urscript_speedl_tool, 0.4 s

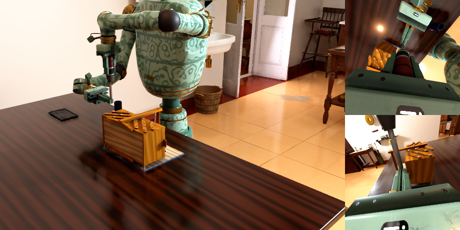R -279 587 1707, 75 13 -65, -65 0 -76, 2. L -272 443 1701, 0 100 0, 52 0 86, 35. Base. Camera 757, 0 36 93, 100 -1 0

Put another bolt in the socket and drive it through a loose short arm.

speedl(in_tool([0.013, 0.000, -0.003, 0.00, 0.00, 0.00]), a=5) # right
rq_move(255) # right
speedl(in_tool([0.000, 0.000, 0.000, 0.00, 0.00, 0.00]), a=5) # left
rq_move(196) # left
set_base([0.000, 0.000, 0.000])
